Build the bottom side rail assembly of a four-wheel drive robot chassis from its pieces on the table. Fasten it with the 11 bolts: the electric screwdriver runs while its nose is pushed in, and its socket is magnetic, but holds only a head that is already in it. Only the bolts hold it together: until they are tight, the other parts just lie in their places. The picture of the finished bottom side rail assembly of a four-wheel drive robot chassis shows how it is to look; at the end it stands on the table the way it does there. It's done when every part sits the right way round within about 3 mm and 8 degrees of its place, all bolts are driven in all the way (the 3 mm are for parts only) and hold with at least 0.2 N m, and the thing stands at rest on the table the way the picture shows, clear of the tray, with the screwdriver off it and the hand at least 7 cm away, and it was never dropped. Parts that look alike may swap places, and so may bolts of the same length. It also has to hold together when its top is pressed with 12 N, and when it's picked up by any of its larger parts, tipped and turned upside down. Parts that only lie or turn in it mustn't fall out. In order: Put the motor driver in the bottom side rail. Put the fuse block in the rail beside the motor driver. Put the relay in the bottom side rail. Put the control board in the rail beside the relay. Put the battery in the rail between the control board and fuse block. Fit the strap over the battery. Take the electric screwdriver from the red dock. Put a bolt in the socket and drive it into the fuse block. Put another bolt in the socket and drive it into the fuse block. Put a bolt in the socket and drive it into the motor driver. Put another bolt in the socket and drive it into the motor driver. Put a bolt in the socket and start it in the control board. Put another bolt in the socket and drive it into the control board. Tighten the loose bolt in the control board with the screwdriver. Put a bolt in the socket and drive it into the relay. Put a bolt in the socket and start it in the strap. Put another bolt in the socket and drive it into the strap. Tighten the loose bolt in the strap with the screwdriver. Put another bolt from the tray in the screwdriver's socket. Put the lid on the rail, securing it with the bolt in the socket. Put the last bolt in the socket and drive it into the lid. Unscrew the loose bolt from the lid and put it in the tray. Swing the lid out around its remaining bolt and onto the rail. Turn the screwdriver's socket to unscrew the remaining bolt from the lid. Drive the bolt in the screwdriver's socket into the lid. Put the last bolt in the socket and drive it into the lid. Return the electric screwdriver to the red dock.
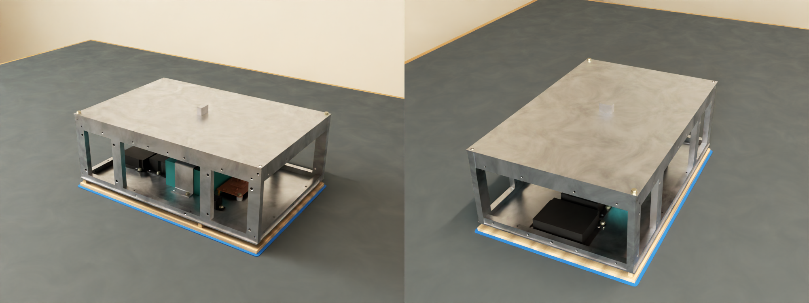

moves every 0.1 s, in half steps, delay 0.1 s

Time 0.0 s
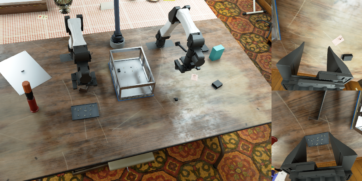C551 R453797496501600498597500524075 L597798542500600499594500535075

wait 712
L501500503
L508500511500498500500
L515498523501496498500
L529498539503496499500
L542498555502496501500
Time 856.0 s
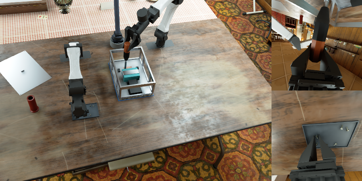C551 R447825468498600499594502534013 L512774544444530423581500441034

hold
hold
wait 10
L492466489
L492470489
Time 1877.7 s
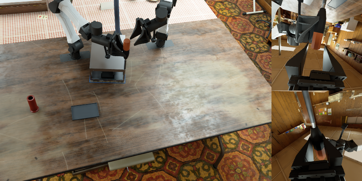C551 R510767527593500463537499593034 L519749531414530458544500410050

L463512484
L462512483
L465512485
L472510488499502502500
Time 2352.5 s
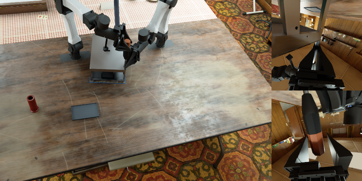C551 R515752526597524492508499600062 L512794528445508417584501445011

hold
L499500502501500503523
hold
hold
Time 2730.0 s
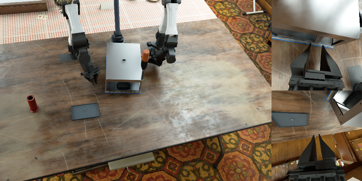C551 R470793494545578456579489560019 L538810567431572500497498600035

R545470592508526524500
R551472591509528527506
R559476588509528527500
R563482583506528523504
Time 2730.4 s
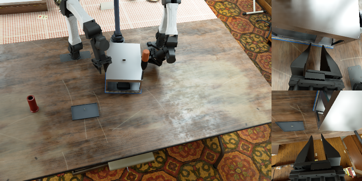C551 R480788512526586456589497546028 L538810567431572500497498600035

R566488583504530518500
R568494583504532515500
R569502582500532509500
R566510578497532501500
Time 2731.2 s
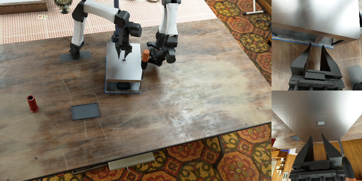C551 R505788542499589454599506509032 L538810567431572500497498600035

R512508515
hold
hold
hold
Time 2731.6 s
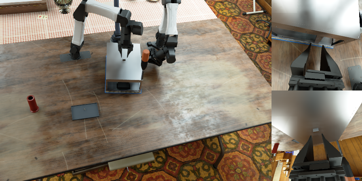C551 R508790546500588453600501503032 L538810567431572500497498600035

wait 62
R500502500 L498500499
R500506500 L492500498500498500500
R501510498 L487498498
R501514498 L487498498
R501514498497500501500 L487498498
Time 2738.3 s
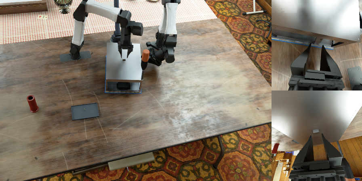C551 R508791546500588453600501502032 L537810567431572499497497600035

R498514499 L487500498
R498512499 L487500498
R498512499 L485500499
R501510498 L485500499
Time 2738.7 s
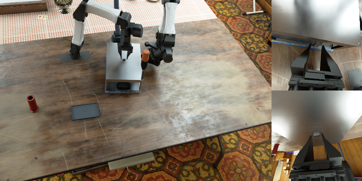C551 R507794545499588453600502502032 L534810566431572500497497600035

L485500499
L487500500
hold
hold
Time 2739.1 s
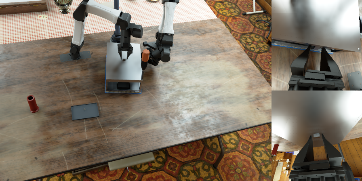C551 R508795545499588453600502502032 L531810567431572500497497600035

hold
R501500498498500499468 L501502498498498499466
hold
L500500500500500500500
hold
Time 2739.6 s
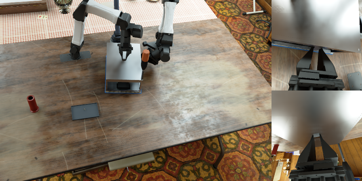C551 R508795545500588452600502502017 L531810567431572499496497600016

hold
hold
hold
hold
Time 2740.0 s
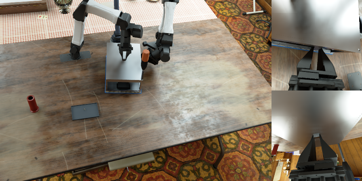C551 R508795545500588452600502502017 L531810567431572500497497600016

hold
hold
hold
hold
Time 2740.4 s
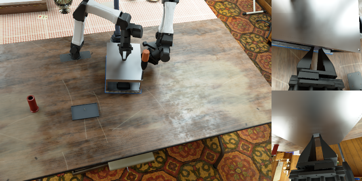C551 R508795545500588452600502502017 L531810567431572500497497600016

hold
hold
hold
hold
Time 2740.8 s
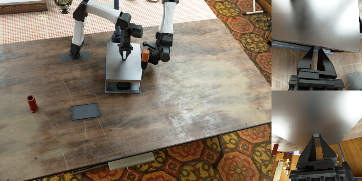C551 R508795545500588452600502502017 L531810567431572500497497600016

hold
hold
hold
hold
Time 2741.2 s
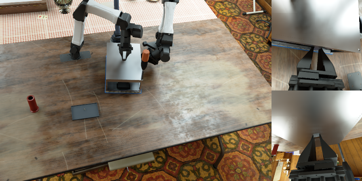C551 R508795545500588452600502502017 L531810567431572500497497600016

hold
hold
hold
hold
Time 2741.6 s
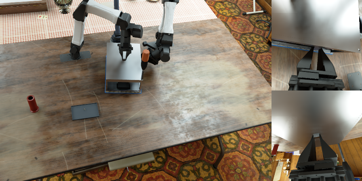C551 R508795545500588452600502502017 L531810567431572500497497600016

hold
hold
hold
hold
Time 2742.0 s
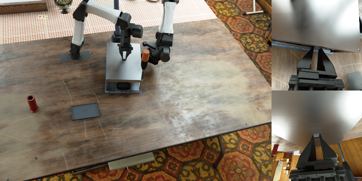C551 R508795545500588452600502502017 L531810567431572500497497600016

hold
hold
hold
hold
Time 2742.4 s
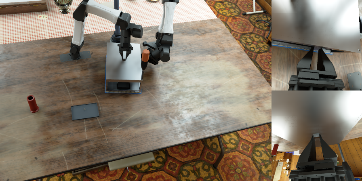C551 R508795545500588452600502502017 L531810567431572500497497600016

hold
hold
hold
hold
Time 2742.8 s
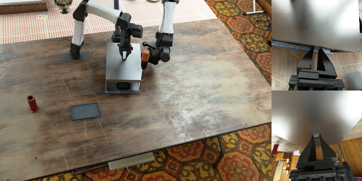C551 R508795545500588452600502502017 L531810567431572500497497600016

hold
hold
hold
hold
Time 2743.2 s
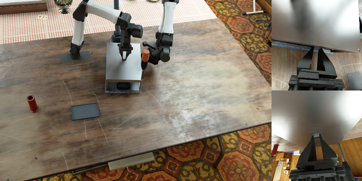C551 R508795545500588452600502502017 L531810567431572500497497600016

hold
hold
hold
hold
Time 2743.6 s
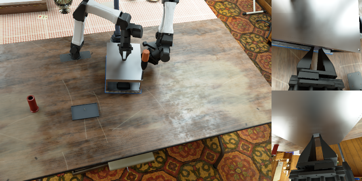C551 R508795545500588452600502502017 L531810567431572500497497600016

hold
hold
hold
hold
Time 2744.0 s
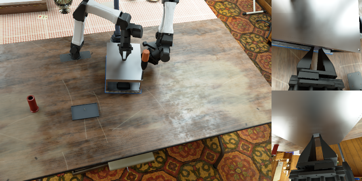C551 R508795545500588452600502502017 L531810567431572500497497600016

hold
hold
hold
hold
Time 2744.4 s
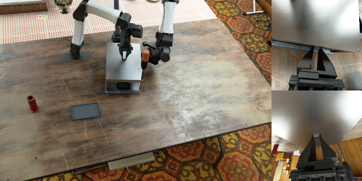C551 R508795545500588452600502502017 L531810567431572500497497600016

hold
hold
R500496496 L503504499501500498500
R503494495496500498500 L505508498500498496500
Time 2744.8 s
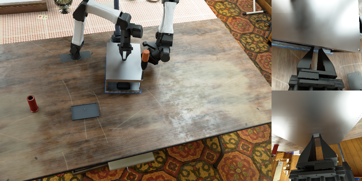C551 R508795545500588452600502502017 L531810567431572500497497600016

R505492494495500497500 L507512499502498492500
R505490489493502496500 L509516500501498489500
R507488486 L513520502502498487500
R507486481491502495500 L515524501503498486500
